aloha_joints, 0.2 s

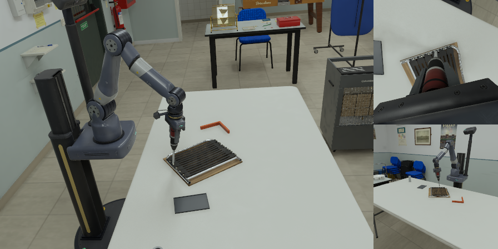R joints 19 33 95 3 62 -56, 423 -109 194, -16 11 -98, -56 81 18, 37. Torso joints 531. Base. Camera 680 -1421 986, -13 87 -48, 99 9 -10
[0.323, 0.582, 1.662, 0.061, 1.083, -0.970, 0.34, 0.531, 0.000, 0.000, 0.000]

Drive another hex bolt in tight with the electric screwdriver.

[0.321, 0.579, 1.671, 0.062, 1.075, -0.970, 0.00, 0.531, 0.000, 0.000, 0.000]
